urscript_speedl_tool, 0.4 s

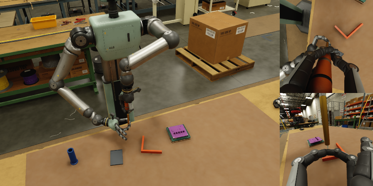R -114 1067 1095, 96 3 -26, -26 1 -97, 0, tips 0 -7 128, 23 93 137, 0 5 130, -23 92 137. L -120 921 1091, -6 100 5, 52 7 -85, 22, tips 0 18 145, 23 9 141, 0 -22 147, -23 7 142. Base. Camera 1190, -3 59 81, 100 5 0

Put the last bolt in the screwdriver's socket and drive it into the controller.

speedl(in_tool([0.000, 0.000, 0.000, 0.00, 0.00, 0.00]), a=5) # right
rq_move(255) # right
set_thumb([0.000, 0.000, 0.000]) # right
set_index([0.000, 0.000, 0.000]) # right
set_middle([0.000, 0.000, 0.000]) # right
set_ring([0.000, 0.000, 0.000]) # right
speedl(in_tool([0.000, 0.000, 0.000, 0.00, 0.00, 0.00]), a=5) # left
rq_move(241) # left
set_thumb([0.000, -0.004, -0.005]) # left
set_index([0.000, -0.006, 0.006]) # left
set_middle([0.000, 0.000, 0.000]) # left
set_ring([0.000, 0.000, 0.000]) # left
set_base([0.000, 0.000, 0.000])
